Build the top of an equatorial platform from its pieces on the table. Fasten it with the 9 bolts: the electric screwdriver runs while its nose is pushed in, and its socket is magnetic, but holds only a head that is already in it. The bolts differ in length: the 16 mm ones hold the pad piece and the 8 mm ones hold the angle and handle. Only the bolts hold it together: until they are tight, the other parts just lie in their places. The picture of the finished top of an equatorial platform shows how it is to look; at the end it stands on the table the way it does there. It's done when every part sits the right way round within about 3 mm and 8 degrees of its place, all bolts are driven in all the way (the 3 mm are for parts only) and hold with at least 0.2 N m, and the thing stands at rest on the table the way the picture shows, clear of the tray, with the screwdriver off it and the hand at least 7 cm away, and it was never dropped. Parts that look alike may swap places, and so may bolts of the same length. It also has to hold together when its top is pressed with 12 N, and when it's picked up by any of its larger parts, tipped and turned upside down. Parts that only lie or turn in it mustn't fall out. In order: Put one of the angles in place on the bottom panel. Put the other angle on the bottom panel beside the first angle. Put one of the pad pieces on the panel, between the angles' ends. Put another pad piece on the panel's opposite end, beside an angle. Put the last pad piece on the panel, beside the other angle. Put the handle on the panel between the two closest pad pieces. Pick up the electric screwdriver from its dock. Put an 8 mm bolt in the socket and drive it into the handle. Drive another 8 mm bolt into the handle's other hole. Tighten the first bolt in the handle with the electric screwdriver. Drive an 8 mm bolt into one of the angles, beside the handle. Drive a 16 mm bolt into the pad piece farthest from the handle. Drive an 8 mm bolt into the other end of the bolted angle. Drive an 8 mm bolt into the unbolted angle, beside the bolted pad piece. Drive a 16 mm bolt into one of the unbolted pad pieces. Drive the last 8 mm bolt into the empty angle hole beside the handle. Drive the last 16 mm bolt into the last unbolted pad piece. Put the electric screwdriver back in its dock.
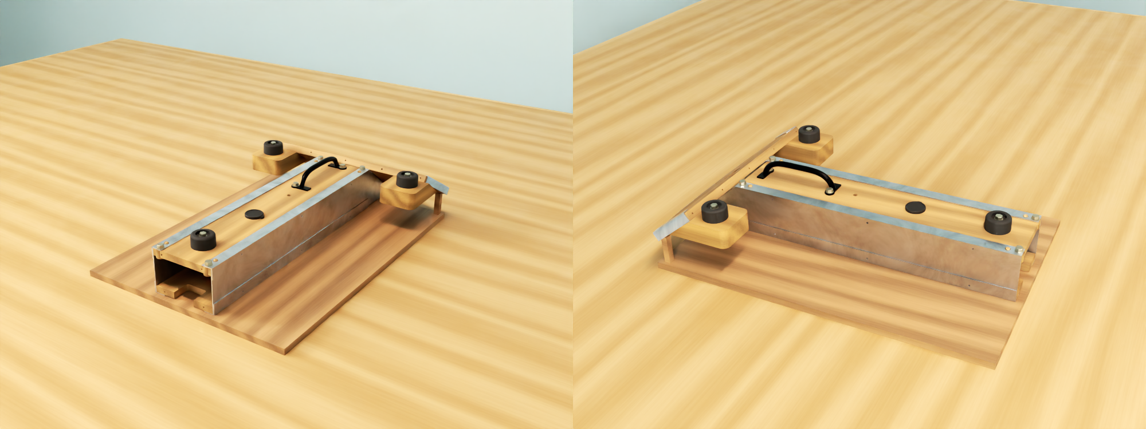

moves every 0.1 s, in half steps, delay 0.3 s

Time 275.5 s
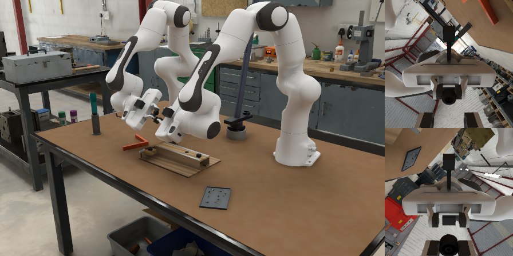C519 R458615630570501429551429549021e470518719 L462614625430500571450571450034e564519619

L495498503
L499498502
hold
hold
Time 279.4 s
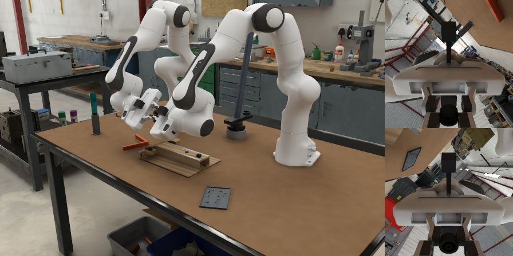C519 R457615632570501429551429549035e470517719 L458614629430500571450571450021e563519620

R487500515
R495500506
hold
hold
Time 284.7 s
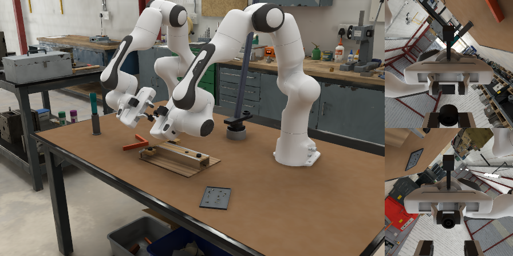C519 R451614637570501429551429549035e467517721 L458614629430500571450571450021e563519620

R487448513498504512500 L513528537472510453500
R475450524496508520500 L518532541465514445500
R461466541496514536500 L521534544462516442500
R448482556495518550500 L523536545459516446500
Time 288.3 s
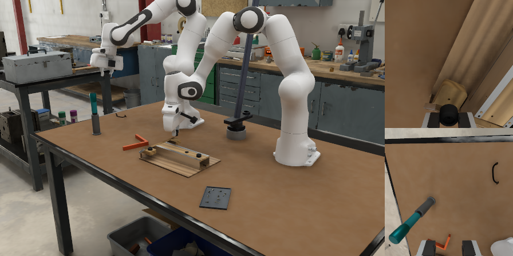C519 R378604782490598480565521573030e495511779 L476652667500600500471500404021e560523652

R522528558515492494500
R513540537511496496500
R507552516
R503556505
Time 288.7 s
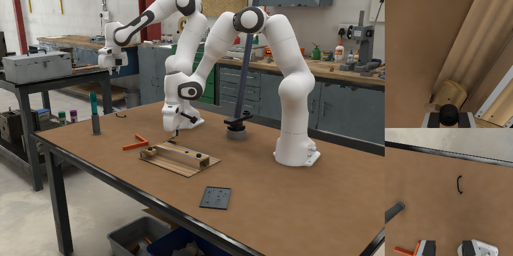C519 R385605798498600495558506581030e495510778 L476652667500600500471500404021e560523652

R501560498
R500560497
R500560497
R498560499
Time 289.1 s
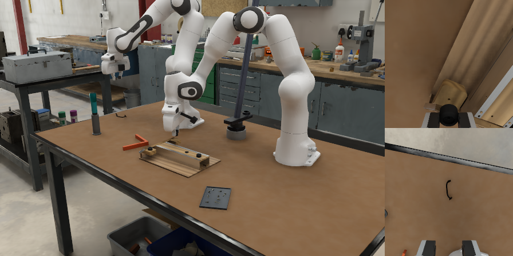C519 R387615803499600499557501582030e489509776 L476652667500600500471500404021e560523652

R498560499
R500560500
R500560500
R502560501
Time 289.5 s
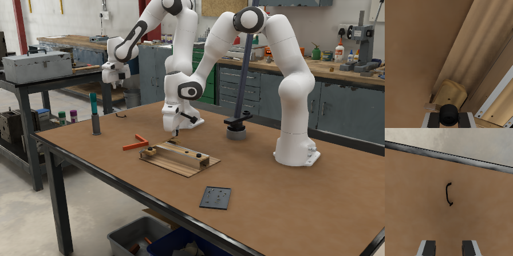C519 R386627803499600499557501582030e478508774 L476652667500600500471500404021e560523652

R503560503
R500560503
R499560502
R499560502
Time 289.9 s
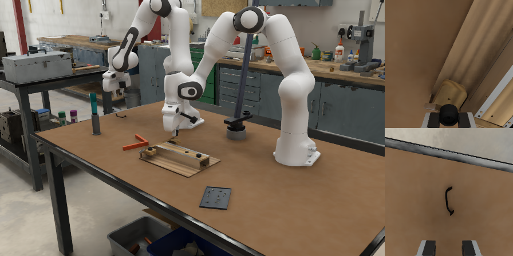C519 R386642803499600499557501582030e458509767 L476652667500600500471500404021e560523652

R499558502
R500556500
R501546498
R501534498
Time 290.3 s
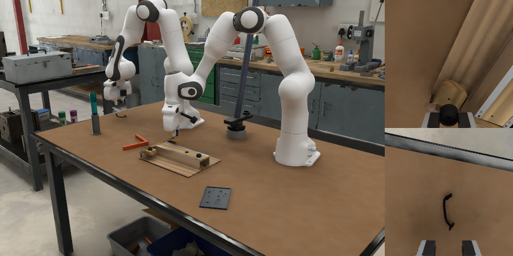C519 R386654803499600499557501582030e441516760 L476652667500600500471500404021e560523652

R501520498
hold
hold
R500500500
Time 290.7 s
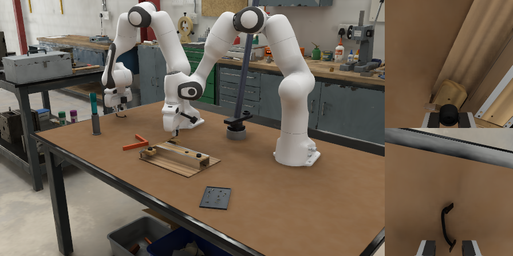C519 R386663803499600499557501582030e434520760 L476652667500600500471500404021e560523652

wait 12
L500502500
L500508500
L501514498
L501518498
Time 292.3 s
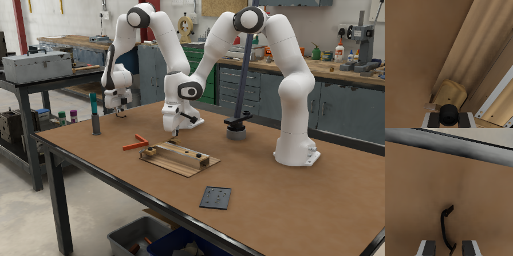C519 R386664803499600500557501582030e433520760 L476652667500600500471500404021e560523652

L500520500499500502500
L500516500
L500510500
hold
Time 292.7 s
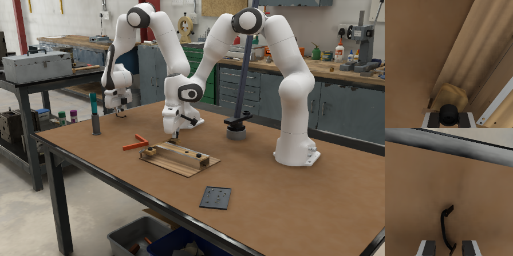C519 R386664803499600500557501582030e433520760 L476656667500600500471500404021e558525653

hold
hold
L500500500500500500515
L500500500500500500508
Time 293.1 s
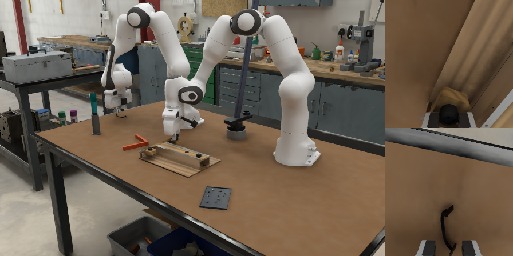C519 R386664803499600500557501582030e433520760 L476657667500600499471499404021e558526653

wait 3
L500496500
L500490500
L497480500
L497472500
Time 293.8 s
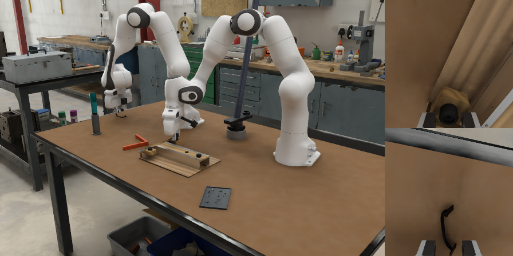C519 R386664803499600500557501582030e433520760 L476657667500600499471499404029e558526653

L500472500
L502480501
L500490500
hold
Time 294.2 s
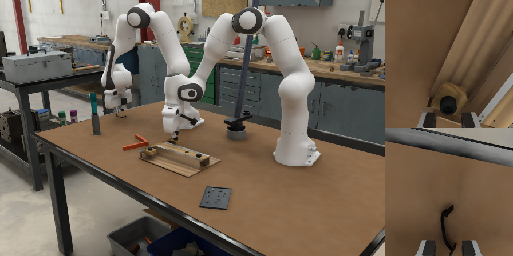C519 R386664803499600500557501582030e433520760 L476654667500600499471499404029e560524652

hold
hold
hold
hold
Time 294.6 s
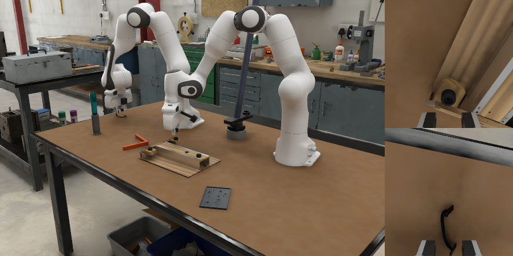C519 R386664803499600500557501582030e433520760 L476651667500600499471499404029e561522652

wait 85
R499500502501498498493
R496500502502498494500
R490500502503500487500
R481500507505500475493
R474500512507498464500
R469500516509498455500
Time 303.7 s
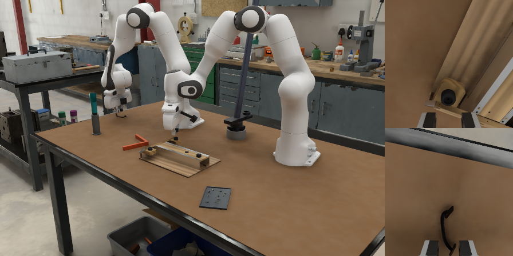C519 R386664803502600501556498583023e433521759 L476651667500600499471499404029e561522652

R469498516510498456500
R475498511508498468500
R485498506505498481500
R493500502502500491503
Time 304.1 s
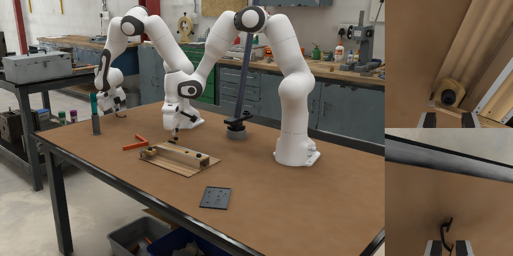C519 R380664806529596506552479583016e425527751 L476651667500600499471499404029e561522651

R497500500500500497500
hold
R500500500500500500494
hold
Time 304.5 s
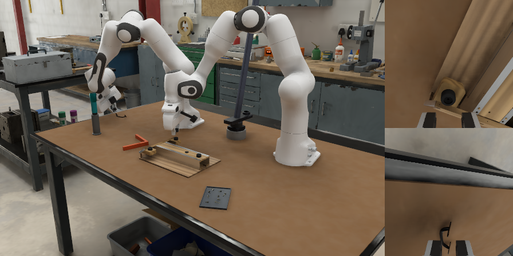C519 R377664807541591509548470582016e420533747 L476651667500600499471499404029e561522651

hold
hold
hold
hold
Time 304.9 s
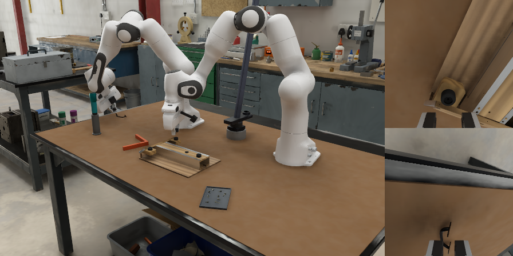C519 R377664807541591509548470582013e420533747 L476651667500600499471499404029e561523651

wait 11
R503506500
R506512499
R509518502
R509518502
R507516501
R504510501
hold
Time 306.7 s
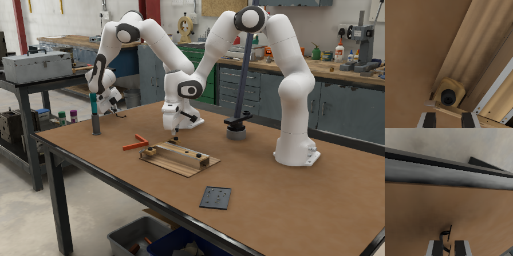C519 R378666807541591509548470582013e419534747 L476651667500600499471499404029e561522652

hold
R500500500
R500500500498500499487
hold
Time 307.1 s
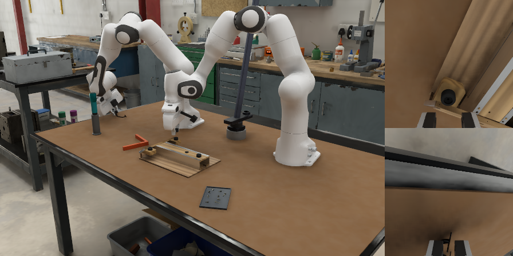C519 R379668807541591509548470582013e418535747 L476651667500600499471499404029e561522652

hold
hold
hold
hold
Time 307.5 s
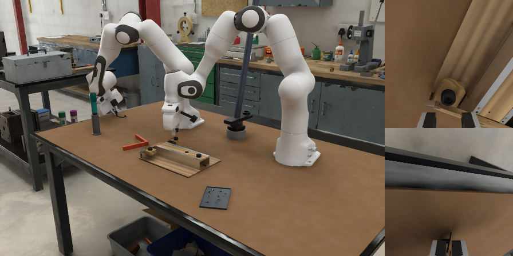C519 R379668807542591509548470582001e418535747 L476651667500600499471499404029e561522652

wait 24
L500496500
R500496500e501500493 L500490500
R500486500 L500476500
R501476498 L498460499503500500493
R501458498 L496446492508504499500
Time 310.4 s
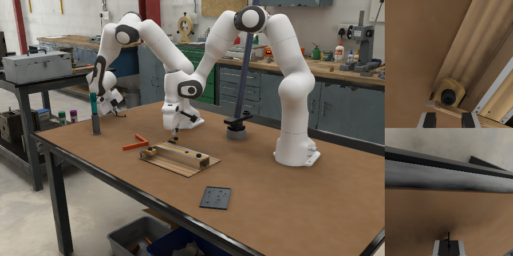C519 R379668807542591509548470582001e418535747 L476650667500600499471499404029e562522651

R500440500 L498440477517508496500
R499424502 L499442463529514496504
R500416500500500500500 L497448448542520496493
R498410499 L494454435552522499500
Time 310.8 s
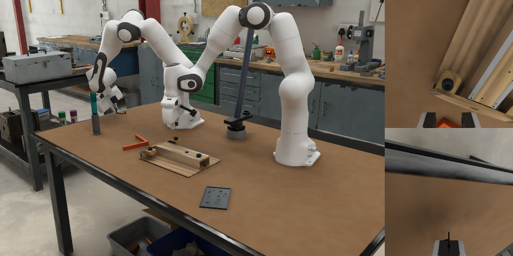C519 R380661807541591509548470582001e421532746 L475642666500600503469503405023e565519648

R500408500 L492456428560522509500
R500408500 L492458428560520524500
R502408501 L489460431557514537500
R502406501 L489462439551510545500
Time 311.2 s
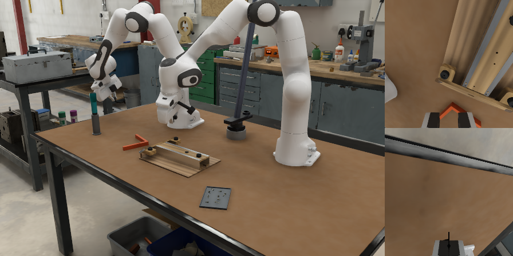C519 R379643807541591509548470582001e432522748 L475631655503594534455532417015e570515638

R500406503 L490466440545506553500
R497408500 L490468443540502559500
R495412496 L492470444534498562500
R494424482497498497500 L492472447530496564500
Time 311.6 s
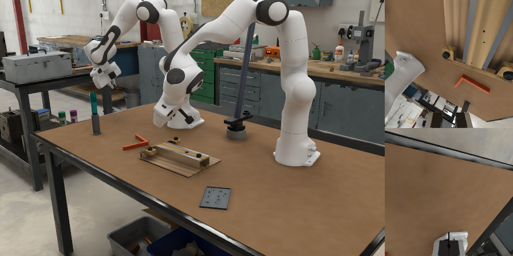C519 R380624807541591509548470582001e447513755 L472623641486572568435545439015e572514629

R495440462494498495500 L495474449527496567500
R493462437491498492500 L496478452523494569500e479512478
R487480416488496490500 L495480456519492568500
R482494399485496487500 L494480464516494562500
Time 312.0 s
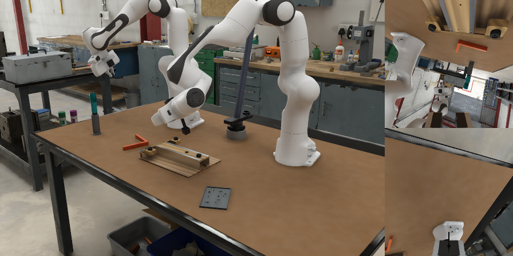C519 R379607805541591508548471583001e461509767 L471616630459541581418524447015e573513623

R481500391485496487500 L497482466513494553500
R483500389485496487500 L498486475511496537500
R484498391485496487500 L498492483508498522500
R494498391486496486500 L498498493505500512500
